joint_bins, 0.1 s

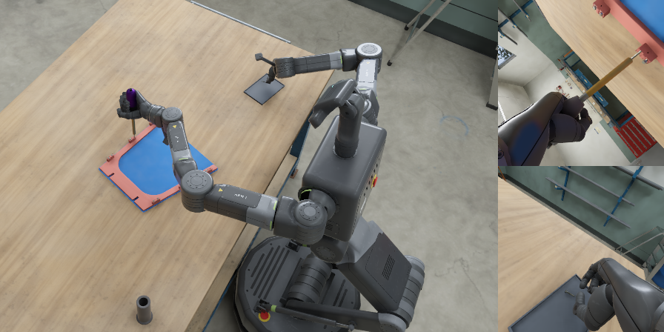R joints 65 80 -69 115 39 -88 123, 458 -489 31, 24 2 -97, 18 -98 3, 0, tips 17 36 106, 18 58 108, 7 43 74, -10 41 66, -21 39 59. L joints 92 11 -93 61 3 -46 -3, 802 68 178, 83 55 -10, -53 83 15, 0, tips 36 -63 103, 20 -35 71, 5 -34 71, -9 -30 67, -21 -29 65. Torso joints 190. Base. Camera 1 1078 1631, 17 -57 -80, -89 -43 12

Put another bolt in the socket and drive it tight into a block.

128 128 128 128 128 128 128 0 128 128 128 128 128 128 128 128 128 128 128 128 128 128 128 127 127 128 127 125 129 130 0 128 128 128 128 128 128 128 128 128 128 128 128 128 128 128 128 128 128 128
